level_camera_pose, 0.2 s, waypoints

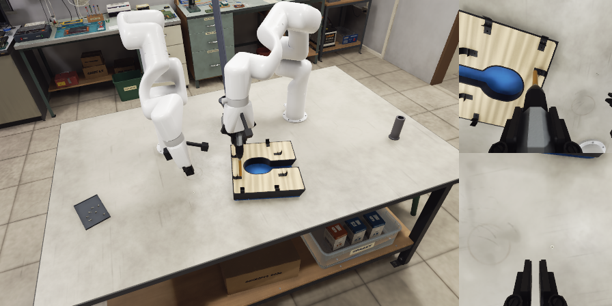R -204 815 891, 20 98 3, 14 1 -99, 8. L -4 684 902, -1 100 -1, -95 -1 -32, 29. Camera 923, -4 64 77, 100 6 0
R449704473520598503514501401008 L499671476499600499405499468029

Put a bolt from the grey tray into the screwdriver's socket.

R449704473520598503514501401009 L498671476500600498405500468000
